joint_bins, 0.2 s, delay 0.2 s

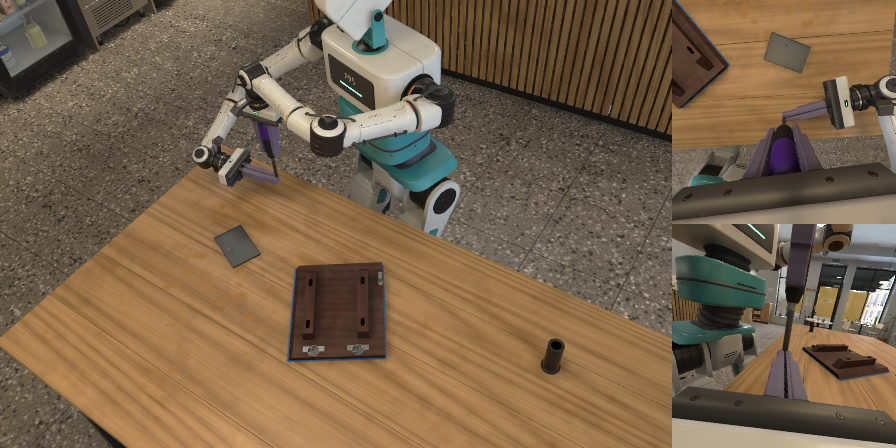R joints 51 40 -75 60 151 -97 65, 379 -129 133, -49 87 -8, 87 50 0, 2. L joints 97 -8 -82 81 -84 97 -68, 375 -121 259, 0 -1 -100, 38 -93 1, 31. Torso joints 374. Base. Camera 974 1223 1479, -34 -59 -74, -80 59 -10

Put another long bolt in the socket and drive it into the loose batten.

128 128 128 128 128 128 128 2 130 127 129 127 130 130 127 47 128 128 128 128
